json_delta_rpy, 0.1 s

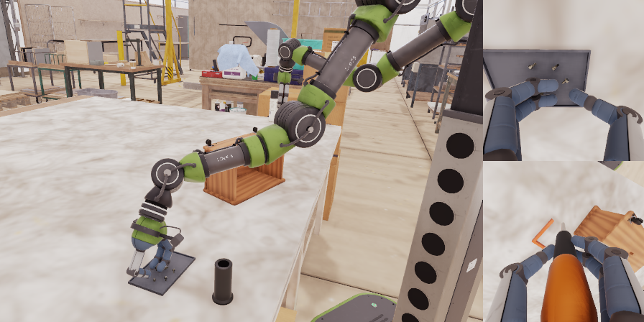R 670 31 265, -17 19 -97, -82 51 25, 18, tips 0 -18 144, 12 19 146, -12 16 146. L 177 797 19, 0 0 -100, -49 87 0, 14, tips 0 16 129, 12 -15 131, -12 -15 131. Base. Camera -490 1005 565, 78 -52 -35, -54 -84 4

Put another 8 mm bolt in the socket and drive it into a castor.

{"right": {"grip": 0.03}, "left": {"position": {"x": 0.1, "y": -0.3, "z": -2.6}, "rotation": {"roll": 0.0, "pitch": 0.0, "yaw": 0.8}, "grip": 0.07, "thumb": {"thumb_x": 0.0, "thumb_y": -2.9, "thumb_z": -1.1}, "index": {"index_x": 0.0, "index_y": 2.4, "index_z": -0.6}, "middle": {"middle_x": 0.0, "middle_y": 2.4, "middle_z": -0.6}}}
